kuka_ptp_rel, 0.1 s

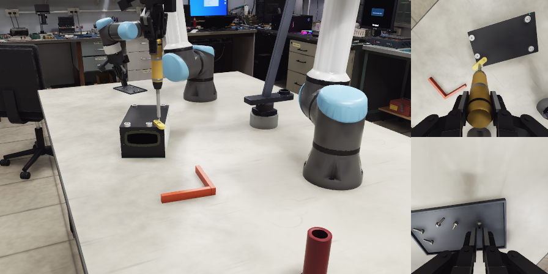R joints -59 9 132 136 103 111, 328 -715 37, -25 -4 -97, 18 -98 -1, 8. L joints 24 -4 97 93 90 -16, 429 111 323, 0 0 -100, -64 -77 0, 30. Camera 755 1112 471, -40 -84 -36, -91 42 1

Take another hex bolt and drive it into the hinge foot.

R: PTP_REL {A1 0.00, A2 0.26, A3 0.07, A4 0.32, A5 0.00, A6 0.00}
R: GRIP(8.8)
L: GRIP(0.3)
